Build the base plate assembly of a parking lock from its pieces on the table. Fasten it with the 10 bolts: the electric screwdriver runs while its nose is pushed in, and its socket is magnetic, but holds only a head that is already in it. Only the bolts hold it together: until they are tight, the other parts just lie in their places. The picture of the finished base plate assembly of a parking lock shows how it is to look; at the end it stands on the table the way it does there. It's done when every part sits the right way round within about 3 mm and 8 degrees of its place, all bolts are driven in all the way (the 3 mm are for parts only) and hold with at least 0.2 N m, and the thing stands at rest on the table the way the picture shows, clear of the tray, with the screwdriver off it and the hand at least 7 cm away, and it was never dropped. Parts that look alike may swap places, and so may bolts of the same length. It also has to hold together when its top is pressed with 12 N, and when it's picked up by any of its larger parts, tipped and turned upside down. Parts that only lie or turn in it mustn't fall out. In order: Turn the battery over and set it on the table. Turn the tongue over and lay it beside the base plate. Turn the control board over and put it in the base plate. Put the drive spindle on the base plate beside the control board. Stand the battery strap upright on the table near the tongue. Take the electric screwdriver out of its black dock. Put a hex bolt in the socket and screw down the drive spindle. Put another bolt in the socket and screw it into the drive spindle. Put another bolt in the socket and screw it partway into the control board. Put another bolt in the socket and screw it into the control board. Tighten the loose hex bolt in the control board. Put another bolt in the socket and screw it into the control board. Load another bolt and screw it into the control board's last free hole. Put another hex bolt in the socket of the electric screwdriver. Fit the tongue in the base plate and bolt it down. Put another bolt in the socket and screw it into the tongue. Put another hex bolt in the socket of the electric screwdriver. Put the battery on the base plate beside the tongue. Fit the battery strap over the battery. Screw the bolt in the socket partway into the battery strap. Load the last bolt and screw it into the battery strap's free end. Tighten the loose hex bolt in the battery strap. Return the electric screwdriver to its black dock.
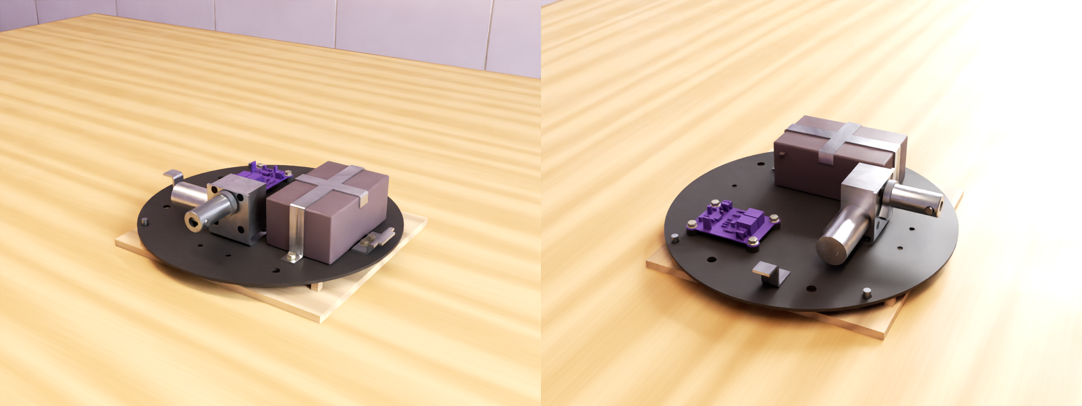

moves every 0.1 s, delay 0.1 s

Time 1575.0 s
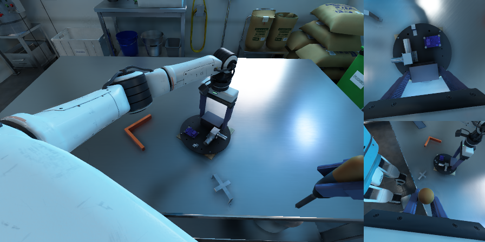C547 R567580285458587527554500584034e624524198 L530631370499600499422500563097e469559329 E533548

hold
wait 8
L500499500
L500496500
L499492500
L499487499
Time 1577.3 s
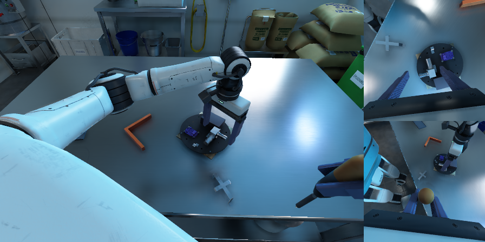C547 R567580285458587527554500584034e624524198 L530619342500600501434500575104e457562331 E533548

L500499451499508500500e500497501
L501499452499508500500
L501500453499508500500
L501504456499507500500
L501508462500506501500
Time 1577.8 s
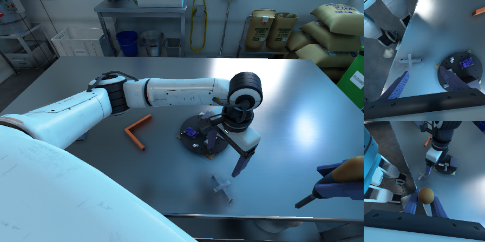C547 R567581285458587527554500584034e624524198 L530619315500600501447500585104e457563330 E533547

L501513472500505501500
L500516482499503500500
L499514492
L499511498
L500506500
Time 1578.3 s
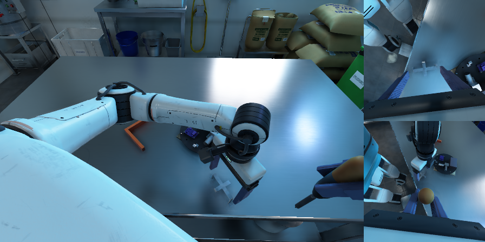C547 R567581285458587527554500584034e624524198 L530626302499600500453499588104e460568327 E533548

hold
hold
hold
hold
hold
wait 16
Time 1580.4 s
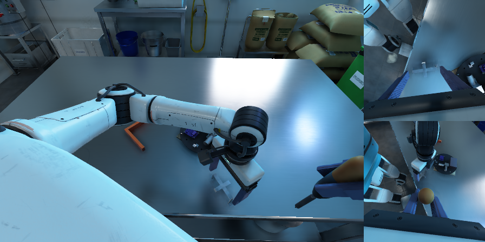C547 R567581285458587527554500584034e624524198 L530627302500600500453500588104e460569327 E533548

hold
hold
hold
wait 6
L500501500
L500503501
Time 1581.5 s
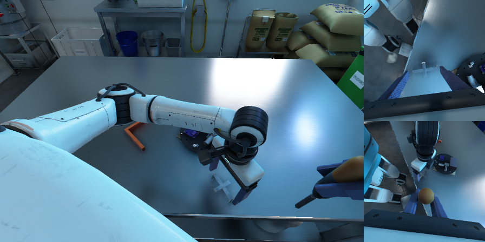C547 R567581285458587527554500584034e624524198 L530627302500600500453500588104e460569327 E533548

L500506501
L499511501
L499515500
L500516500
L500514500
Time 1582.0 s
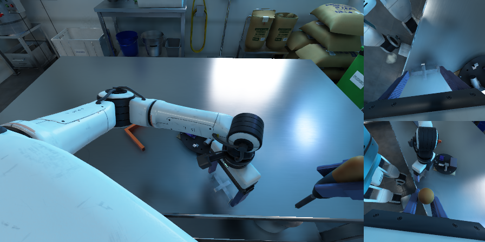C547 R567581285458587527554500584034e624524198 L530634302500600500453500588104e459571326 E533548

L500509500
L500504500
L500501500
hold
L500500500500500500460
L500500500500500500460
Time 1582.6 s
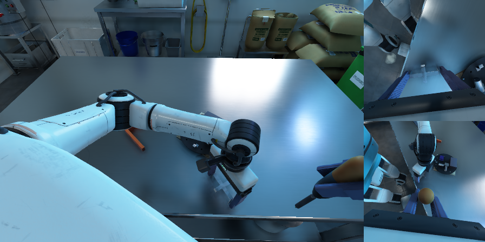C547 R567581285458587527554500584034e624524198 L530637302500600500453500588104e459572326 E533547

L500500500500501500460
hold
L500500500500500500460
L500500500500499500490
L500500500500500500490
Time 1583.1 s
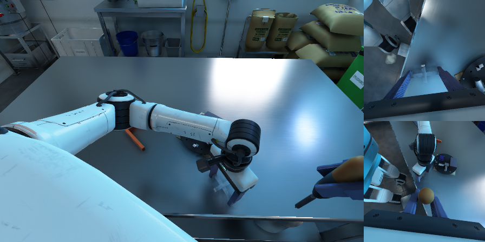C547 R567581285458587527554500584034e624524198 L530637302499600500453500588088e459572326 E533547

L500500500500500500490
hold
hold
hold
hold
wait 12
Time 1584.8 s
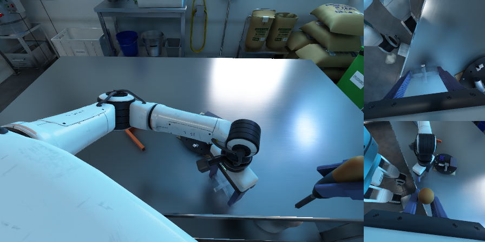C547 R567581285458587527554500584034e624524198 L530637302499600500453500588088e459572326 E533547

hold
hold
hold
hold
hold
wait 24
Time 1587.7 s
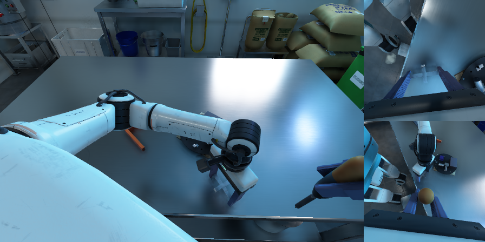C547 R567581285458587527554500584034e624524198 L530637302499600500453500588088e459572326 E533547

hold
hold
hold
hold
hold
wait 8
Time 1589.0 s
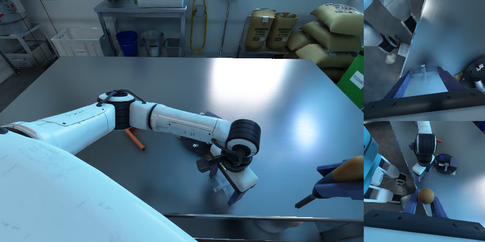C547 R567581285458587527554500584034e624524198 L530637302499600500453500588088e459572326 E533547

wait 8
L500498500
L500494500
L500488500
L500482499
L499477499
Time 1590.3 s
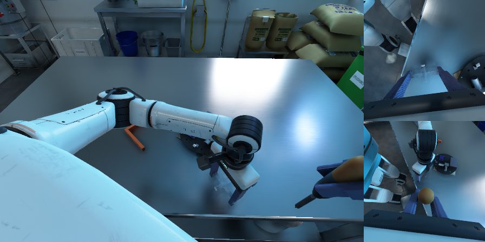C547 R567581285458587527554500584034e624524198 L530633302500600500453500588088e459571326 E533547

L499473499
L499473502
L499476509500499500500e501481509
L500482519500497500500
L501487528500495500500
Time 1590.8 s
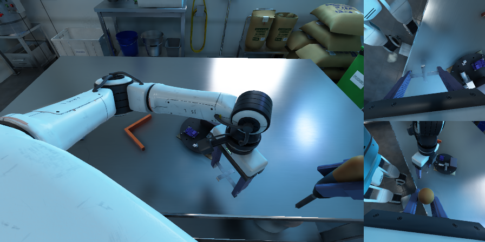C547 R567580285458587527554500584034e624524198 L529618305500600501452499588088e460562330 E533548

L502493538500493500500
L503499546500492500500
L503500548500492500500
L501500548501492500500
L500499549501492499500
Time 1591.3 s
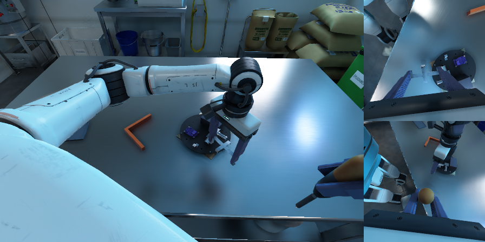C547 R567580285458587527554500584034e624524198 L531616328499600499440500580088e457557332 E533548

L499497550501491499500
L499497550501491500500
L500498549501492500500
L501500546501492499500
L502504543501493499500
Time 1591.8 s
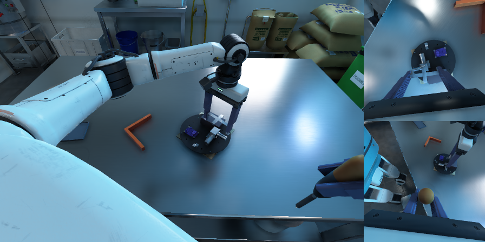C547 R567580285458587527554500584034e624524198 L530615358500600499427501568088e460552333 E533547

L501508536501494500500
L500512526501496500500
L500513515502498500500
L500511506
L501507501501499500500
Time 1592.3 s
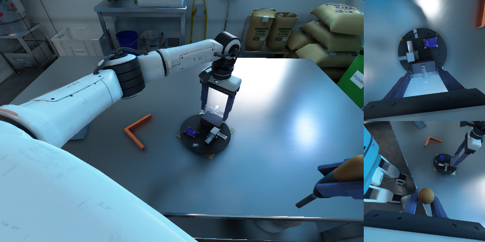C547 R567580285458587527554500584034e624524198 L530620371500600500422500563088e466551332 E533548

L501503500
hold
hold
L500500499
hold
hold
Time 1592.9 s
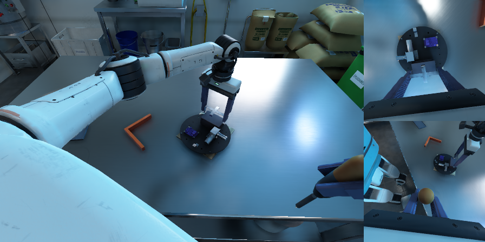C547 R567580285458587527554500584034e624524198 L530622371500600500422500562088e467552332 E533548

hold
hold
hold
hold
hold
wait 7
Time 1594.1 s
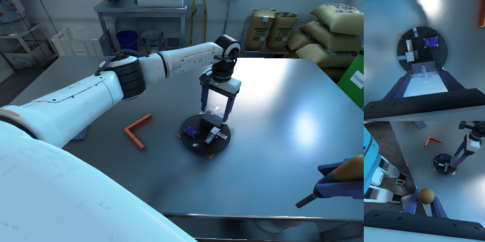C547 R567580285458587527554500584034e624524198 L530622371500600500422500562088e467552332 E533548

hold
hold
hold
hold
hold
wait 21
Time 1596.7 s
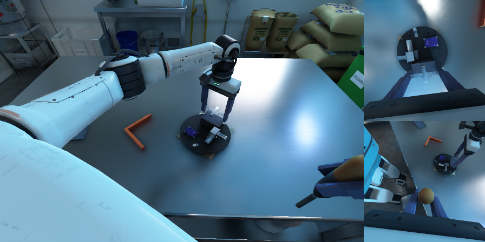C547 R567580285458587527554500584034e624524198 L530622371500600500422500562088e467552332 E533547

hold
hold
hold
hold
hold
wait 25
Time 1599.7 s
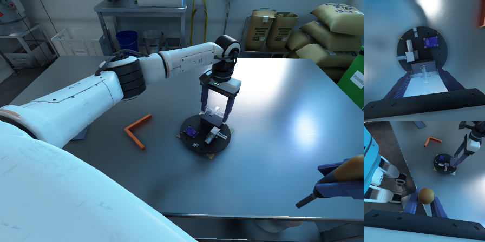C547 R567580285458587527554500584034e624524198 L530622371500600500422500562088e467552332 E533547

hold
hold
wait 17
L499501499
L499502499
L499506499
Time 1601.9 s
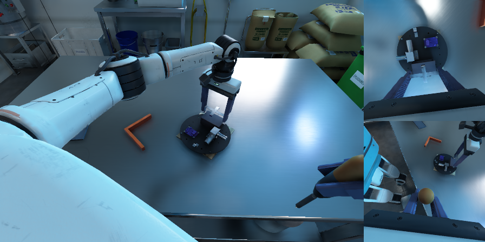C547 R567580285458587527554500584034e624524198 L530622370500600500422500562088e466552332 E533548

L500509499
L501511499
L501511499
L500509499
L499506500
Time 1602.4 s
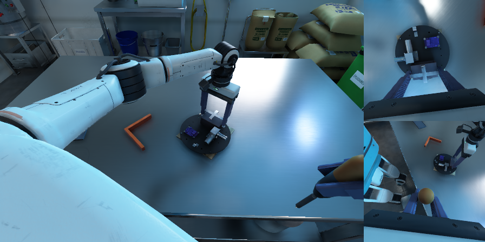C547 R567580285458587527554500584034e624524198 L530627370500600500422500562088e467554331 E533548

L500503500
hold
hold
hold
hold
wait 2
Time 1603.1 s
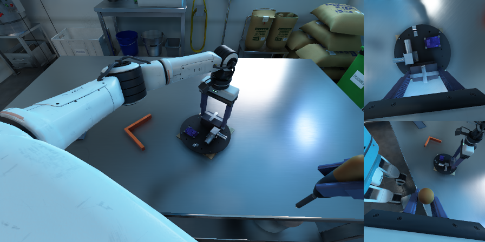C547 R567580285458587527554500584034e624524198 L530629370500600500422500562088e467555331 E533548

hold
hold
hold
hold
hold
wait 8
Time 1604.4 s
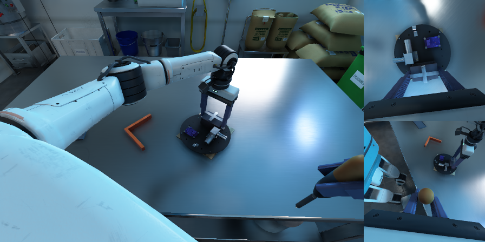C547 R567580285458587527554500584034e624524198 L530629370500600500422500562088e467555331 E533547

hold
hold
hold
hold
hold
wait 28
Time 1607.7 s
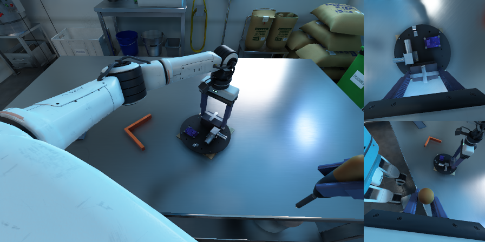C547 R567580285458587527554500584034e624524198 L530629370500600500422500562088e467555331 E533548

hold
hold
hold
hold
hold
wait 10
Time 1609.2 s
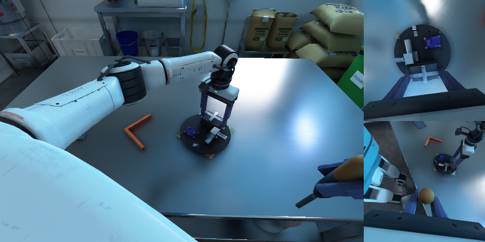C547 R567580285458587527554500584034e624524198 L530629370500600500422500562088e467555331 E533548

hold
hold
hold
hold
hold
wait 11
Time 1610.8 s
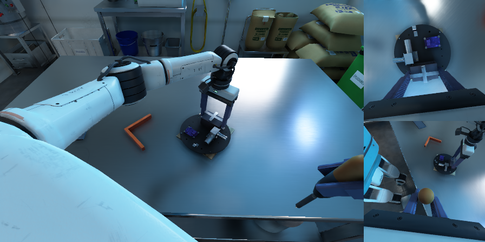C547 R567580285458587527554500584034e624524198 L530629370500600500422500562088e467555331 E533548

hold
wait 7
L500501500
L500504501
L500506501
L500506500
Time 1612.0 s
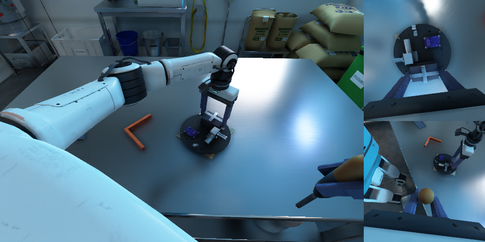C547 R567580285458587527554500584034e624524198 L530630370500600500422500562088e467555331 E533547

L500506499
L500504499
L500502500
hold
hold
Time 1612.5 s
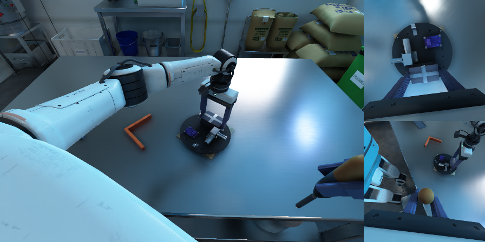C547 R567580285458587527554500584034e624524198 L530632370500600500422500562088e467556330 E533547

hold
hold
hold
hold
hold
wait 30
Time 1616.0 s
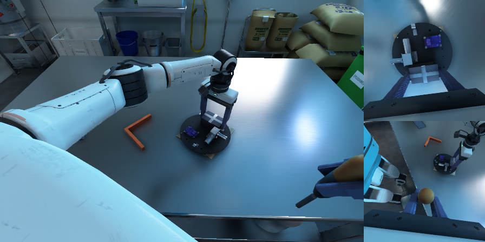C547 R567580285458587527554500584034e624524198 L530632370500600500422500562088e467556330 E533548

hold
hold
hold
hold
hold
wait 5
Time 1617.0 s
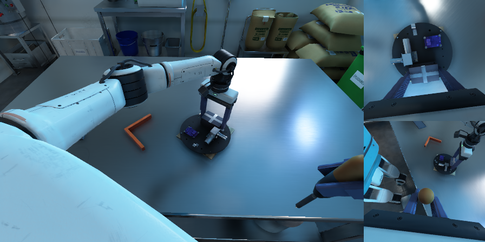C547 R567580285458587527554500584034e624524198 L530632370500600500422500562088e467556330 E533548

hold
hold
hold
hold
hold
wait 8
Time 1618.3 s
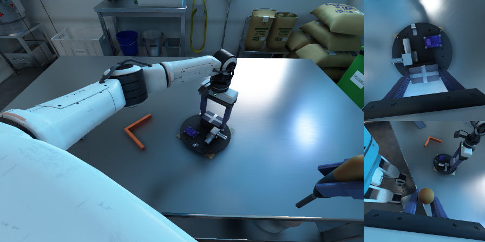C547 R567580285458587527554500584034e624524198 L530632370500600500422500562088e467556330 E533548

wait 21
L500500500500500500514
L500500500500500500511
hold
hold
hold
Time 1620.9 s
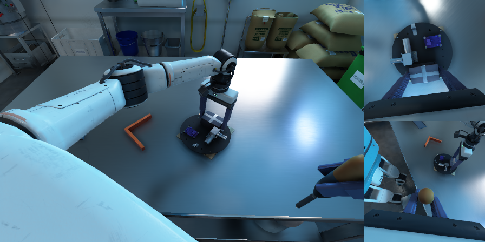C547 R567580285458587527554500584034e624524198 L530632370500600500422500562103e467556330 E533548

L500498499
L500496499
L499495500
L499495500
L500496500
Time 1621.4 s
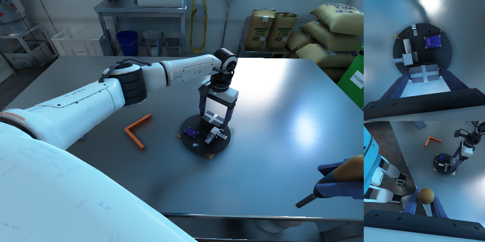C547 R567580285458587527554500584034e624524198 L530631370500600500422500563099e467556331 E533547

hold
hold
hold
hold
hold
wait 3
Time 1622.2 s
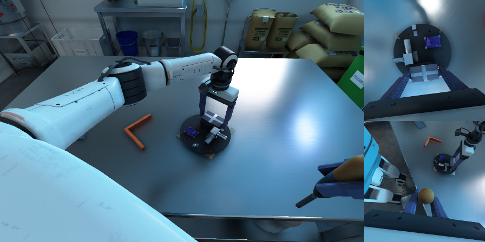C547 R567580285458587527554500584034e624524198 L530630370500600500422500562099e467555331 E533548

hold
hold
hold
hold
hold
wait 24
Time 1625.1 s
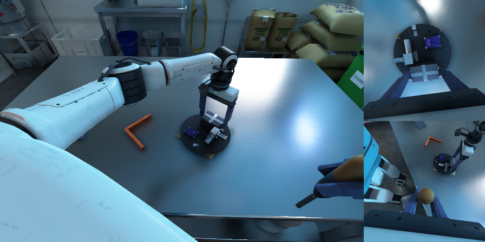C547 R567580285458587527554500584034e624524198 L530630370500600500422500562099e467555331 E533548

hold
hold
hold
hold
hold
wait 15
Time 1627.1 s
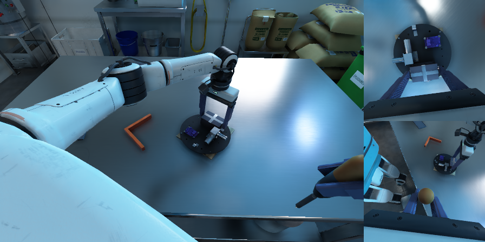C547 R567580285458587527554500584034e624524198 L530630370500600500422500562099e467555331 E533548

hold
hold
hold
hold
hold
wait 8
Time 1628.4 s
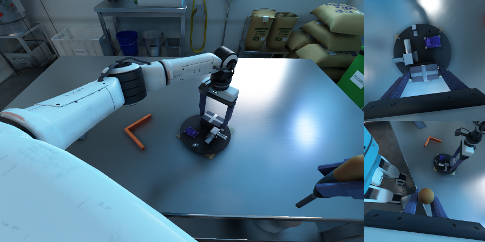C547 R567580285458587527554500584034e624524198 L530630370500600500422500562099e467555331 E533547

hold
hold
hold
hold
hold
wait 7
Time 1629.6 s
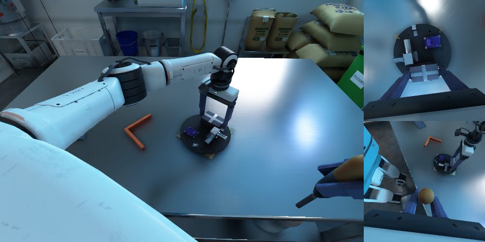C547 R567580285458587527554500584034e624524198 L530630370500600500422500562099e467555331 E533548

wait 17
L500499500
L499494500
L499487500
L499480500
L500477500
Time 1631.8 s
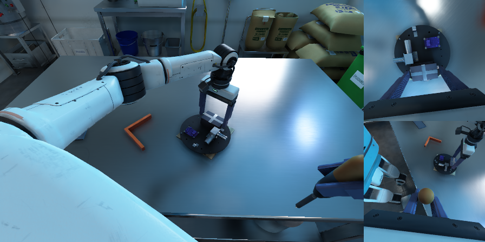C547 R567580285458587527554500584034e624524198 L530627370500600500422500562099e466554331 E533548

L500481500
L500487500
L500494500
hold
hold
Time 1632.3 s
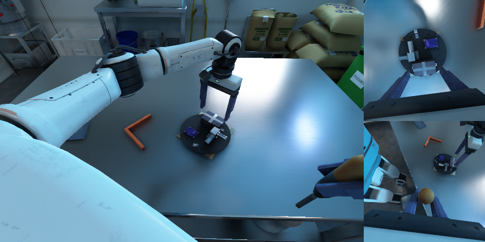C547 R567580285458587527554500584034e624524198 L530618370500600500422500562099e465550332 E533547

hold
hold
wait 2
B500500501
R499499501 L496500500 B500500509
R495499506500498500500 L487500503500498500500 B500500524
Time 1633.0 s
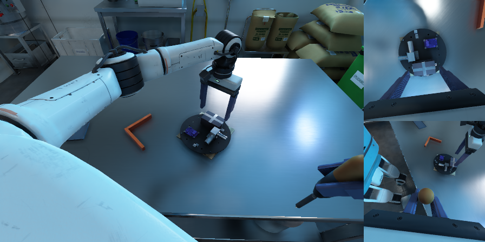C547 R567580285458587527554500584034e624524198 L530618370500600500422500563099e466550332 E533548

R488499513500495500500 L474500507499495500500 B500500541
R483499517500494500500 L467501508499494500500 B500500554
R484499515500494499500 L468501506500494500500 B500500561
R489498509500496499500 L477500503500496499500 B500500560
B500500553
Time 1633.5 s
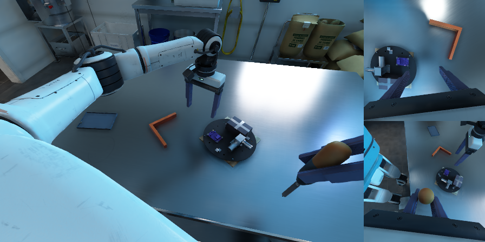C547 R560580292456587522546500589034e623523205 L516618373500600500416500555099e456551335 E533548

R504499497501501501500 L506499499499501501500 B500500541
R511499491501504501500 L520499496500504501500 B500500524
R515499485500506500500 L531499493500506501500
R516499483500506500500 L534499492500506501500
R513500487500504500500 L526500494501504500500
